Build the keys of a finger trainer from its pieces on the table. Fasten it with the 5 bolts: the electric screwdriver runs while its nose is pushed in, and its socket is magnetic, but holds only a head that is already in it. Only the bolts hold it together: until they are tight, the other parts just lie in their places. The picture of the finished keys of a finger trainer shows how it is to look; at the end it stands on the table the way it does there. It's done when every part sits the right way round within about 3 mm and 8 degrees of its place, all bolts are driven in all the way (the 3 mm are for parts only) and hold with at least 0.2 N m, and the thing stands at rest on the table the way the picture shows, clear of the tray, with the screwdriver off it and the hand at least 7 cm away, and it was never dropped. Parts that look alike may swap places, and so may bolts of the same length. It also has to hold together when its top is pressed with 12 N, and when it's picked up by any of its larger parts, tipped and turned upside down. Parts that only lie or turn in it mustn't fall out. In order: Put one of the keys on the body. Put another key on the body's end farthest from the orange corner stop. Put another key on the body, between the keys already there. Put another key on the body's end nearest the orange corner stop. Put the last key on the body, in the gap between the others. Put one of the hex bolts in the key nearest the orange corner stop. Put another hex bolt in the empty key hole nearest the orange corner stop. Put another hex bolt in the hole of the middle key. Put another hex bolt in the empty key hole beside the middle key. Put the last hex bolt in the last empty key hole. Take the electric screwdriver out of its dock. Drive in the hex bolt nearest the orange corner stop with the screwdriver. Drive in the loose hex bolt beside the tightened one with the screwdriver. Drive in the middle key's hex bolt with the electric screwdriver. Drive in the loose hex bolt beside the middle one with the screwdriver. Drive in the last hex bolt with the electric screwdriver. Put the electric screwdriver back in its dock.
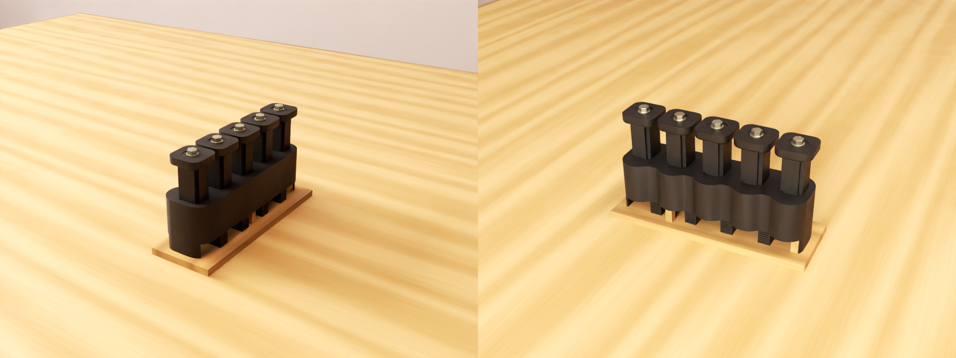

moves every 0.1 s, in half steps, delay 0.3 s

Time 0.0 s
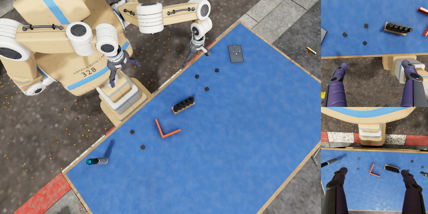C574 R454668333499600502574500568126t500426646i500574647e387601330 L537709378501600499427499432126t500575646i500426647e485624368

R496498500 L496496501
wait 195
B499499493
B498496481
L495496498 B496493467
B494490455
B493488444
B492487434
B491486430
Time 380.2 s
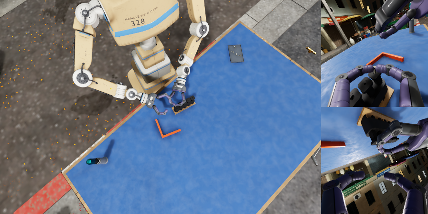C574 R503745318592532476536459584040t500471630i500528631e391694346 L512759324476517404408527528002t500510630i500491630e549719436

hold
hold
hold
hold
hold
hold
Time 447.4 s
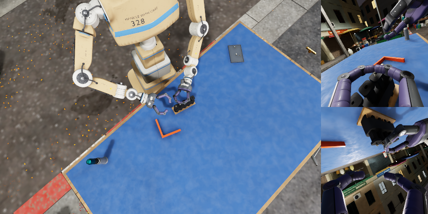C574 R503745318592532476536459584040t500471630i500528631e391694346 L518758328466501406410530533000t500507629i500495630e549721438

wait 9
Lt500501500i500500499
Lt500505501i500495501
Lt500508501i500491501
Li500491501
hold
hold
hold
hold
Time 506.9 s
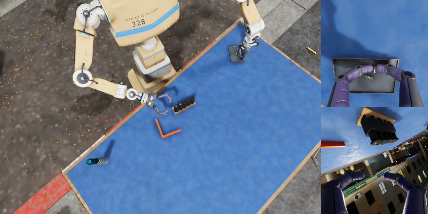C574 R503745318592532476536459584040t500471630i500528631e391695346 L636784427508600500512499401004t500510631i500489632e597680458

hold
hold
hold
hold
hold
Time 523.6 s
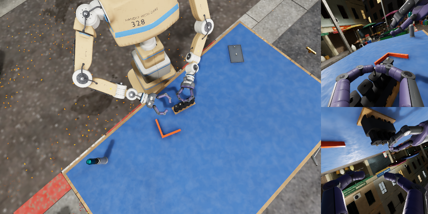C574 R503745318592532476536459584040t500471630i500528631e391695346 L525759331473505404408529527001t500509630i500492631e557721442

L499496503498500494500
L499496503497500486500i500504498
hold
hold
hold
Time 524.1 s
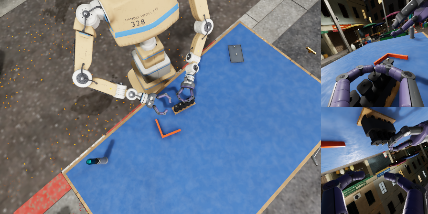C574 R503745318592532476536459584040t500471630i500528631e391695346 L525759331473505404407525528001t500509630i500492631e557722442

hold
hold
hold
hold
hold
hold
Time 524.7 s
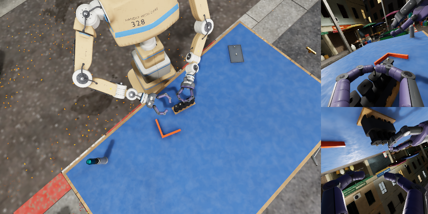C574 R503745318592532476536459584040t500471630i500528631e391695346 L525759331473505404408527528001t500509630i500492631e557721442

hold
hold
hold
hold
hold
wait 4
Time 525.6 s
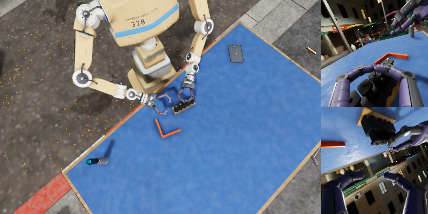C574 R503745318592532476536459584040t500471630i500528631e391695346 L525759331473505404408527528001t500509630i500492631e557721442

hold
hold
hold
hold
hold
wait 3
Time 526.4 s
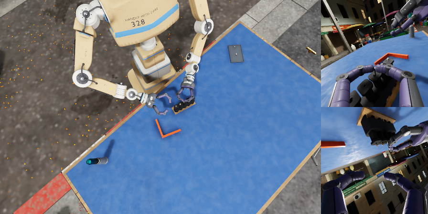C574 R503745318592532476536459584040t500471630i500528631e391695346 L525759331473505404408527528001t500509630i500492631e557721442

hold
hold
hold
hold
hold
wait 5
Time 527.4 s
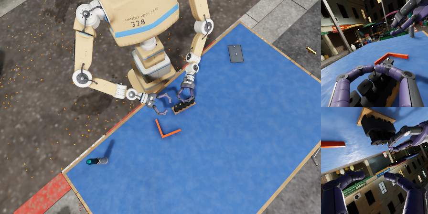C574 R503745318592532476536459584040t500471630i500528631e391695346 L525759331473505404408527528001t500509630i500492631e557721442

hold
hold
hold
hold
hold
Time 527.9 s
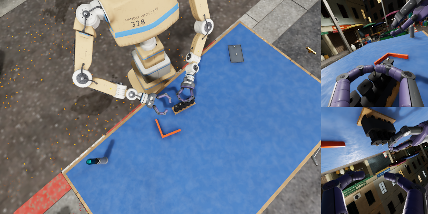C574 R503745318592532476536459584040t500471630i500528631e391695346 L525759331473505404408527528000t500509630i500492630e557721442

hold
hold
hold
hold
hold
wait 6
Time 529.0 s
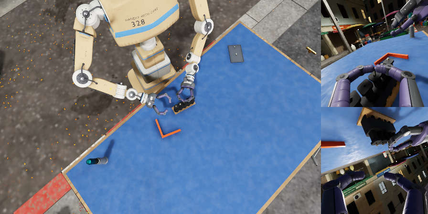C574 R503745318592532476536459584040t500471630i500528631e391695346 L525759331473505404408527528000t500509630i500492630e557721442

hold
hold
hold
hold
hold
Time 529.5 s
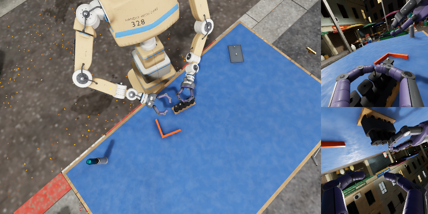C574 R503745318592532476536459584040t500471630i500528631e391695346 L525759331473505404408527528000t500509630i500492630e557721442

hold
hold
hold
hold
hold
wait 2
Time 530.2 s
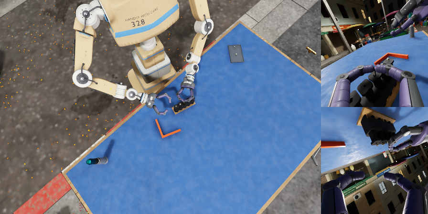C574 R503745318592532476536459584040t500471630i500528631e391695346 L525759331473505404408527528000t500509630i500492630e557721442

hold
hold
hold
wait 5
L500494504
hold
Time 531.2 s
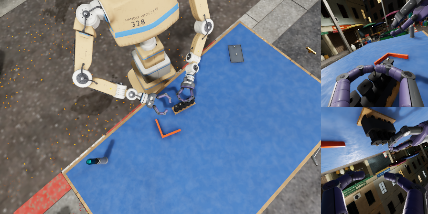C574 R503745318592532476536459584040t500471630i500528631e391695346 L525759331473505404408527528000t500509630i500492630e557721442

L502494506499496503500t500498499i500503499
hold
L501498504500498500500
L501500502
L499500503i500502499
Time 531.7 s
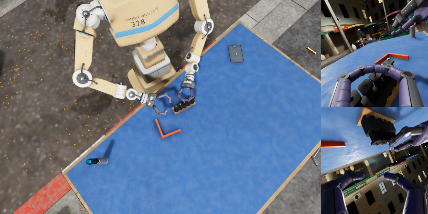C574 R503745318592532476536459584040t500471630i500528631e391695346 L525758332474505403407526526000t500508629i500495629e557722443

L501496504
hold
hold
hold
hold
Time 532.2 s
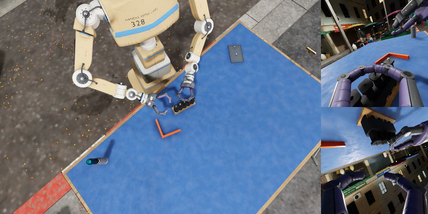C574 R503745318592532476536459584040t500471630i500528631e391695346 L525758332475505403407526526000t500507629i500495630e557722443

hold
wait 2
L501498502
Lt500501500i500499500
Lt500505501i500494501
Lt500507501i500491501
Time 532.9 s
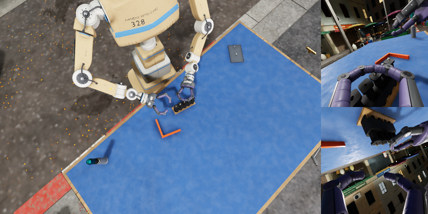C574 R503745318592532476536459584040t500471630i500528631e391695346 L525758332475505403407526526000t500507629i500495630e557722443

Lt500507501
hold
hold
hold
hold
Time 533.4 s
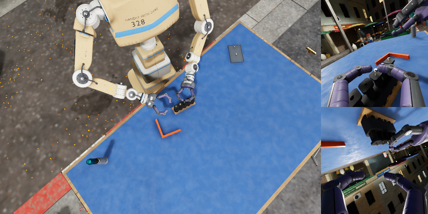C574 R503745318592532476536459584040t500471630i500528631e391695346 L525759332475505403407526526011t500515630i500487630e557722443

Lt500499500
hold
hold
hold
hold
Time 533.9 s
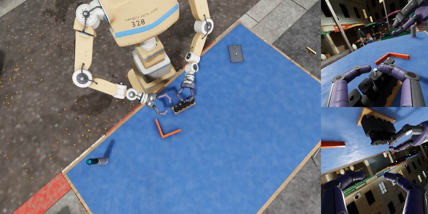C574 R503745318592532476536459584040t500471630i500528631e391695346 L525758332475505403407526526013t500515630i500486631e557722443

hold
hold
hold
hold
hold
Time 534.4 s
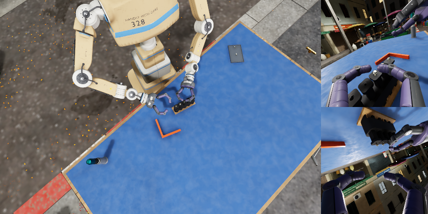C574 R503745318592532476536459584040t500471630i500528631e391695346 L525758332475505403407526526012t500515630i500486631e557722443

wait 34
L501500504
L504508505
L503510507t500495500i500505500
L502504506
Lt500495500i500505500
Lt500496500i500505500
Lt500496500i500505500
Lt500501499i500501499
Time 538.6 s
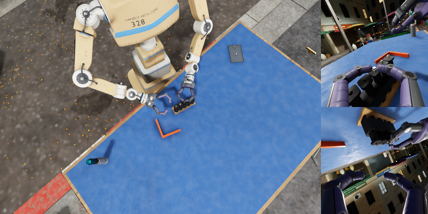C574 R503745318592532476536459584040t500471630i500528631e391695346 L526761332475505403407526526008t500512630i500488631e556723443

Lt500500498i500503497
hold
Lt500497499i500504499
Li500503499
L501498502
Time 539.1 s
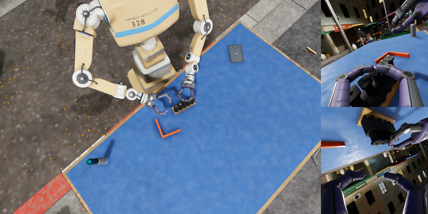C574 R503745318592532476536459584040t500471630i500528631e391695346 L526760332475505403407526526001t500510630i500492631e556722443

L502496499
L503496497i500504498
L503496497
L501498497
hold
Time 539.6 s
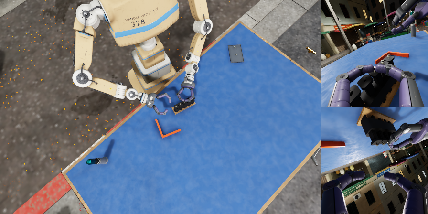C574 R503745318592532476536459584040t500471630i500528631e391695346 L526760332475505403407526526001t500509630i500492631e556722443

L501500502t500499499i500502499
Lt500501500i500501500
Lt500502500i500498500
Lt500505500i500495500
Lt500505500i500493500
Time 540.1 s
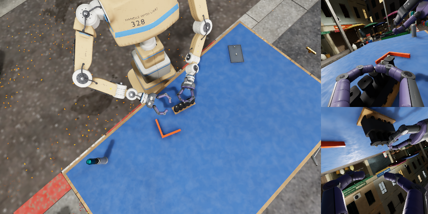C574 R503745318592532476536459584040t500471630i500528631e391695346 L526760331475505403407526526001t500509630i500492631e555722442

Lt500505500i500495500
Lt500504500
hold
hold
Lt500499500
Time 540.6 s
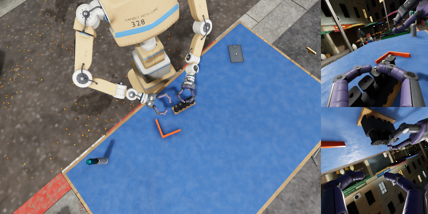C574 R503745318592532476536459584040t500471630i500528631e391695346 L526761331475505403407526526012t500515630i500486631e555722442

hold
hold
Lt500499500
hold
hold
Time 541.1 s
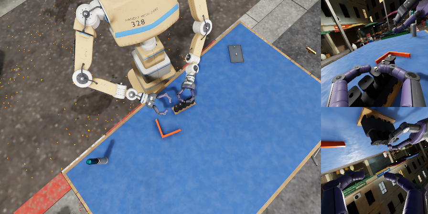C574 R503745318592532476536459584040t500471630i500528631e391695346 L526761331475505403407526526014t500516630i500485631e555722442

hold
hold
hold
hold
hold
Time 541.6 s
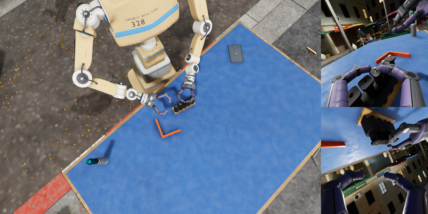C574 R503745318592532476536459584040t500471630i500528631e391695346 L526761331475505403407526526013t500515630i500485631e555722442

hold
hold
hold
hold
hold
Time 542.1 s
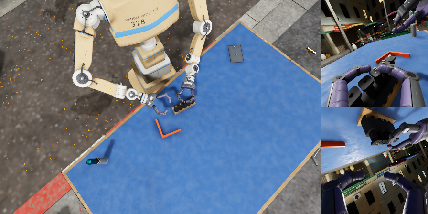C574 R503745318592532476536459584040t500471630i500528631e391695346 L526761331475505403407526526013t500515630i500485631e555722442

hold
hold
hold
hold
hold
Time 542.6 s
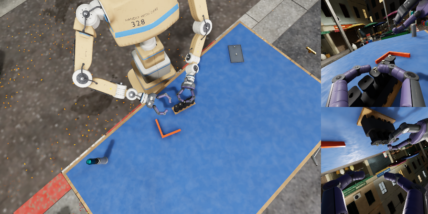C574 R503745318592532476536459584040t500471630i500528631e391695346 L526761331475505403407526526013t500515630i500485631e555722442

hold
hold
hold
hold
hold
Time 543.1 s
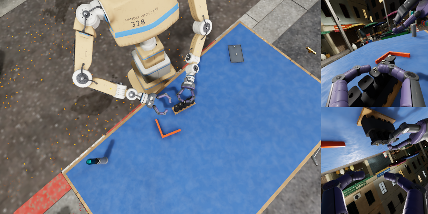C574 R503745318592532476536459584040t500471630i500528631e391695346 L526761331475505403407526526013t500515630i500485631e555722442

hold
hold
hold
hold
hold
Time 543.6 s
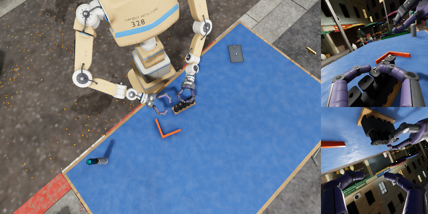C574 R503745318592532476536459584040t500471630i500528631e391695346 L526761331475505403407526526013t500515630i500485631e555722442

hold
hold
hold
hold
hold
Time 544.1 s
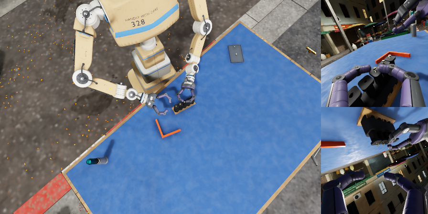C574 R503745318592532476536459584040t500471630i500528631e391695346 L526761331475505403407526526013t500515630i500485631e555722442

hold
hold
hold
hold
hold
